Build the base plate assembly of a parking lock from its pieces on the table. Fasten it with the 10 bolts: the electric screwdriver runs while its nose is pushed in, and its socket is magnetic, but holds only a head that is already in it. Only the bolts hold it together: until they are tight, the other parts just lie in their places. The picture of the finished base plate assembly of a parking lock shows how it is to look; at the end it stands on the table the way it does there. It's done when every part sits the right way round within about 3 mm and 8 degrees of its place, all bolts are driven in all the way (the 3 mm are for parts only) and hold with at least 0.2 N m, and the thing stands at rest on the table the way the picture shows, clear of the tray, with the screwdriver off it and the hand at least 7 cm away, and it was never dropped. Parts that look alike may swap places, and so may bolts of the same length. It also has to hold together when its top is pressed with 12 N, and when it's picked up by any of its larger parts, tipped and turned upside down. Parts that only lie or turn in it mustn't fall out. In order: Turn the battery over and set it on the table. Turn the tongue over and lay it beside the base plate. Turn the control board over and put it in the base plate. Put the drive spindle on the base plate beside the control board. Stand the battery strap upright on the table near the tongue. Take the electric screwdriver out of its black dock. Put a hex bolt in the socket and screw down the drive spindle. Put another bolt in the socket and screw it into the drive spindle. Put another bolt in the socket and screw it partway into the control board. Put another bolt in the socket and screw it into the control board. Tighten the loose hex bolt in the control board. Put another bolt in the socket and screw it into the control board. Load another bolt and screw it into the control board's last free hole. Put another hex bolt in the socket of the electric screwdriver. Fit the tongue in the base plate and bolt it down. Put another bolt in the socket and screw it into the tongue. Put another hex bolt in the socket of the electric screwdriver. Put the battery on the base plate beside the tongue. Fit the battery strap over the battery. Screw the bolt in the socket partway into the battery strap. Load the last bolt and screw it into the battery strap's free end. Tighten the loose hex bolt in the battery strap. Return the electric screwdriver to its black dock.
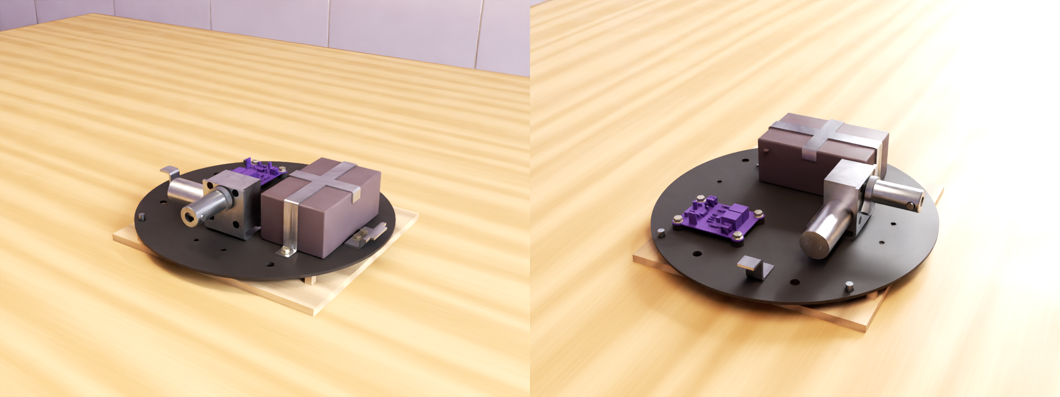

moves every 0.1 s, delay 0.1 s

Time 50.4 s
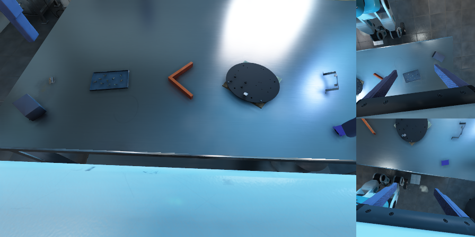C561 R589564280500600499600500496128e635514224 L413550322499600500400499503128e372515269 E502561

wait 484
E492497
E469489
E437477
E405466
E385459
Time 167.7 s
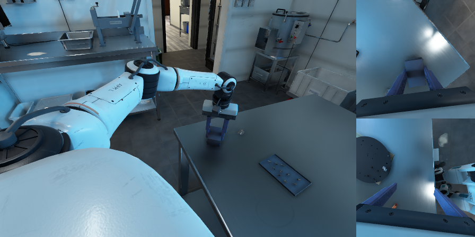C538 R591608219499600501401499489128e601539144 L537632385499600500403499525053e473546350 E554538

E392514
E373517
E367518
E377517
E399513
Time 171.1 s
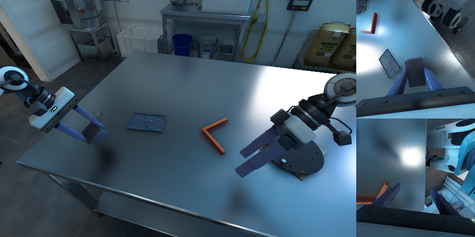C545 R540601309436575483459448425104e628544261 L430614342544589511445537426053e373543265 E500545

R481493511493502518500 L540490488501494482500
R480493511493502518500 L538490487500495482500
R480494511493502518500 L538489487500496482500
R481494511493502517500 L538488487500496482500
R483494511492501517500 L539487486499496482500
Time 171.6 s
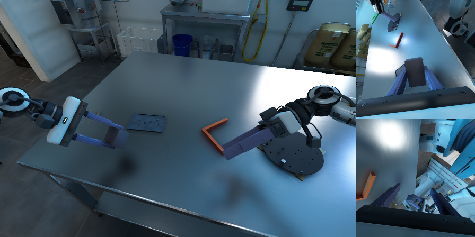C545 R529597316414545477479426436104e623553267 L452608335570569518468553421053e369546258 E500545

R484493512492501518500 L540487486499496482500
R484493511493501517500 L541488486499496482500
R485493510493501516500 L540488485499497482500
R485494507494501514500e485515509 L538487485499498482500
R485496505495501511500 L537487486498498482500e506521500
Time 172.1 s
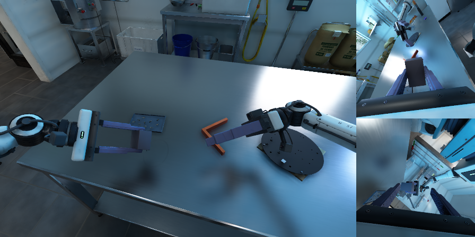C545 R520593322404511474504415448104e614565273 L474601328588542524494558419053e369553255 E500545

R485497502497501506500 L536487486498498481500
R486499497499500502500 L535486486498499482500
R486500495 L532487487498499484500
R485500495 L528488488499499485500
R486500495 L521491491499499489500
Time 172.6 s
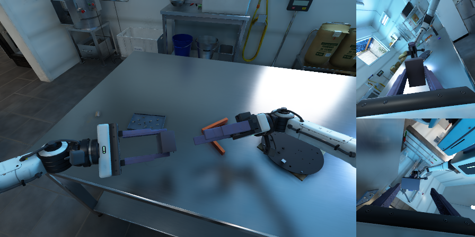C545 R512591322403500474513413452104e609568276 L494593320596512526516553417053e375568253 E500545

R488500495 L513493495499500493500
R491500498 L506496498500501496500
R494500499
hold
hold
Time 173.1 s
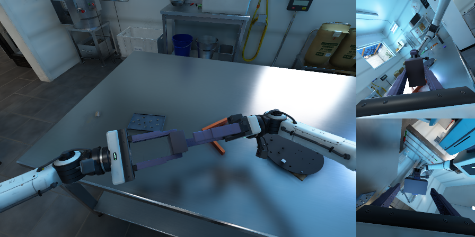C545 R506591320403500474513413452104e608569276 L500590318597500526522550417053e379577252 E500545

R500500500
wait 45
R499500500
R497500500
R493500499
R488500497500499501500
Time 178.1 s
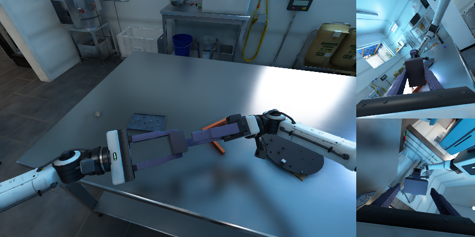C545 R505591320403500474513413452104e608569276 L500590318597500526522550417053e379577252 E500545

R485501496
R485501496
R487500496
R491500497
R495500498
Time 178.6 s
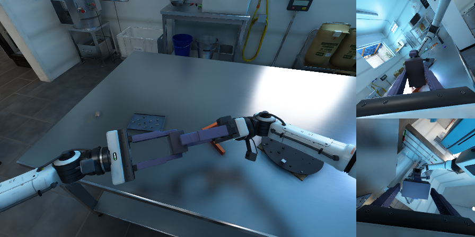C545 R497591318404499473514413452104e605571278 L500590318597500526522550417053e379577252 E500545

hold
hold
R500500501500500500460
R500500501500500500460
R500500500500500500460
hold
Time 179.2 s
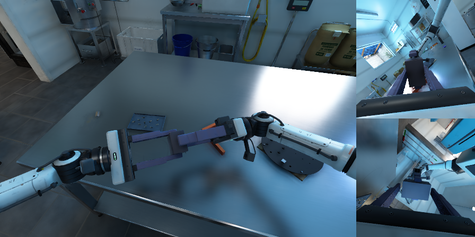C545 R497591318404499473514413452104e604571278 L500590318597500526522550417053e379577252 E500545

R501500500500500500460
R501500500500500500490
R500500500500500500490
R500500500500500500490
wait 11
L500499499500500500519
hold
hold
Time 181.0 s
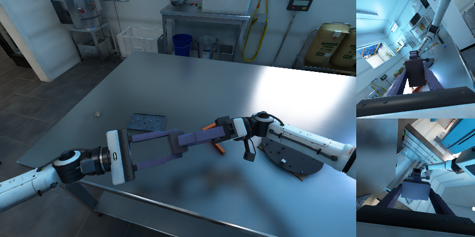C545 R497591318404499473515413453086e604572278 L500590318597500526522550417053e379576252 E500545

L500500500
hold
R500499500500500500500
L499500500
L495500499
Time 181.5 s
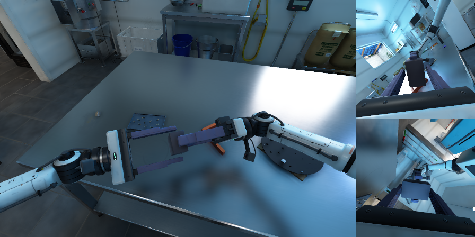C545 R497592318404499473514413452086e604571278 L500590318597500526522550417072e379577252 E500545

L488500497
L480500494
L474501493
L477501495e489489488
L485501497
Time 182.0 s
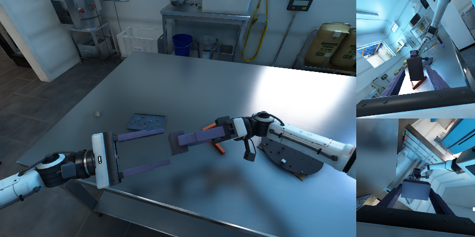C545 R497591318404499473514413452086e605571278 L491590315597500526522550417072e375573246 E500545

L493500499
L498500499
hold
hold
hold
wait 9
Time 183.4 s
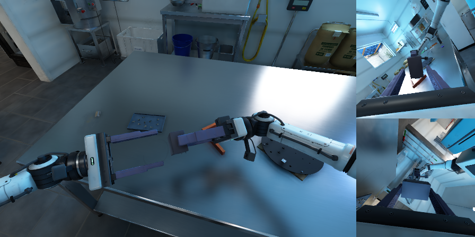C545 R497591318404499473514413452086e605571278 L488590315597500526522550417072e373571244 E500545

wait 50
L499500500
R499501500500500498500 L497501499498500502500
R499503501501500495500 L493503498495500506500
R499506501501500491500 L489505497491499511500
R498508501501501488500 L485507495487499514500
R497510502501501486500 L480508493485498517500
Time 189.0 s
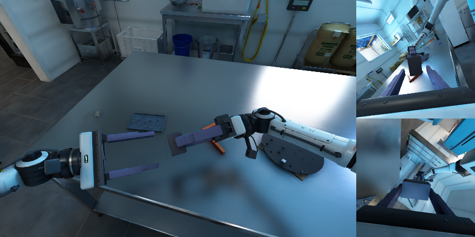C545 R496594318404510473505413452086e605569279 L484592314596514526517544412072e369564244 E500545

R498511502502500484500 L477509491484497519500
R498511502502500484500 L477509490484496519500
R498510503502501485500 L476509491484495519500
R499511503502501484500e498476511 L475509491484494520500
R500512502502501483500 L473509492483493521500
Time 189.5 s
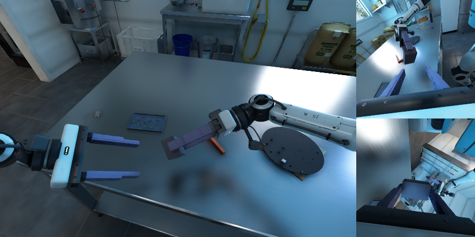C545 R495600320411539475478417449086e606559283 L472597309582553522513521403072e364544243 E500545

R500512502502502483500 L472509492484491522500
R499512502502502483500 L471509491485490523500
R500511502502502483500 L471508491486489523500
R501511503503502482500 L470508492487489523500
R501511503503502482500 L470508492488489524500
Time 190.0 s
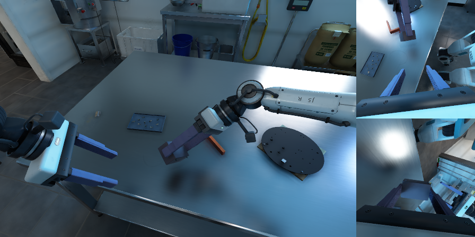C545 R495607321429567480450432447086e602545290 L456602304548587514527501404072e364539246 E500545

R501511503503502483500 L470507490488488524500
R501511503503502483500 L473505490490488522500e511493527
R501510502503503483500 L476504490492490519500
R502509503503503483500 L482503493494493515500
R502510503503503483500 L489502496496495510500
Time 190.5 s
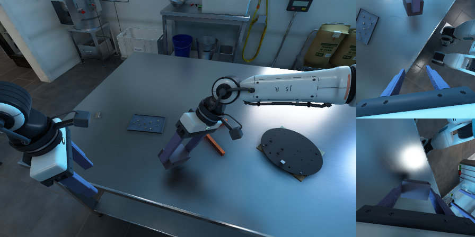C545 R495616322454588488428456446086e590532297 L440608299508600503547498412072e369538258 E500545

R502509504504503483500 L494500498498497506500
R503508503504503483500
R502508503504503483500
R502510503504502484500
R502513503504502487500
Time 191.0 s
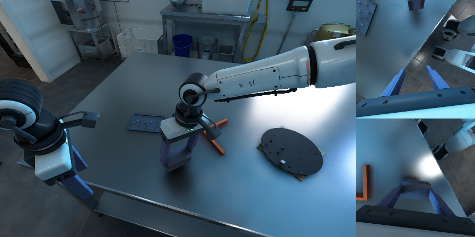C545 R497621324485599496415486449086e571522301 L438608299500600500551500414072e371538263 E500545

R501515502503502491500
R501515501502501495500
R500514501501500498500e489505500
R500510501500500499500 Le500499499
R499504500e497503500
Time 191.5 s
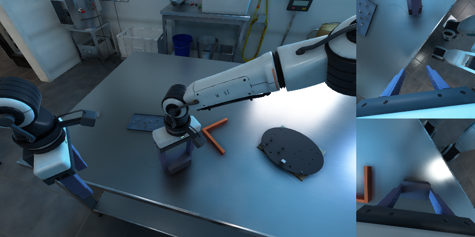C545 R497628325498600500413499450086e559522302 L438607299501600500551500414072e371537263 E500545

R500501500 Le500497500
hold
hold
R500501499
hold
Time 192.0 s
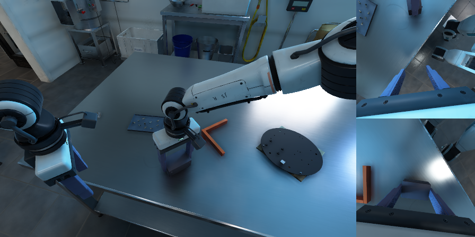C545 R497630326498600500413499450086e558523302 L438608299501600500551500414072e371538263 E500545

hold
hold
R500501499500500500514
R500501499500500500511
hold
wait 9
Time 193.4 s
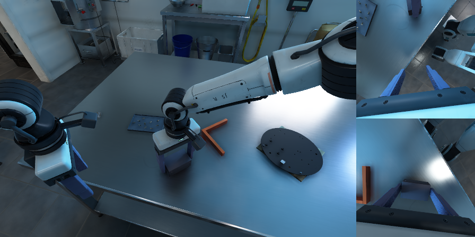C545 R497630325498600500413499450097e558523302 L438608299501600500551500414072e371538263 E500545

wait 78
R499497500
R499493500
R500487499
R502481498
R508479496500498500500
R515481494500496500500
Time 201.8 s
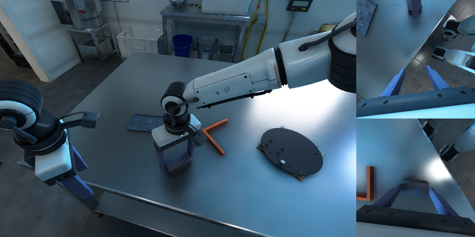C545 R497625325498600500413499450097e560520302 L438608299501600500551500414072e371538263 E500545

R525483489500494500500
R534486485500492499500
R541489483499491499500
R545490484499490500500
R546492484499489500500
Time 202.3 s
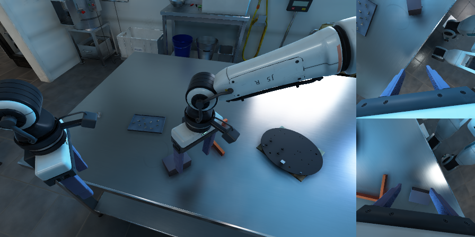C545 R513616318498600501420499439097e576511298 L438608299501600500551500414072e371538262 E500545

R545494482500489499500e539490480
R544494481500490499500e540495478
R544493481499490499500e547507475
R546493481499489499500e550517470
R546493481499489499500
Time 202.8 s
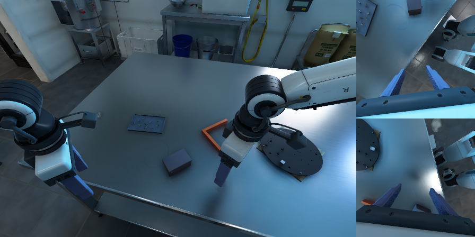C545 R540611307498600500436499423097e608511281 L438608299501600500551500414072e371538262 E500545

R542493483500491499500e542517464
R537493485500492499500e535519465
R528495489499494499500
R517497493499496499500
R508498496
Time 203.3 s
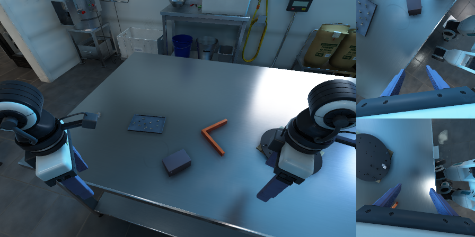C545 R559608300498600501449499414097e624519266 L438608299501600500551500414072e371538263 E500545

R503500498
hold
hold
hold
hold
hold
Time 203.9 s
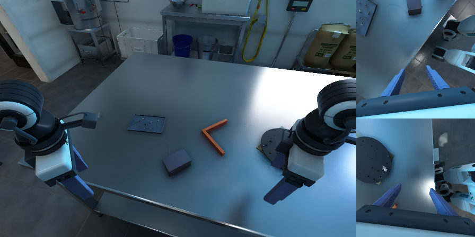C545 R561608299499600500450499413097e625519264 L438608299501600500551500414072e371538263 E500545

hold
B502500500
B509500500
B515500500
B513500500
B505500497
R502499496 L503499500501501500500 B500500489
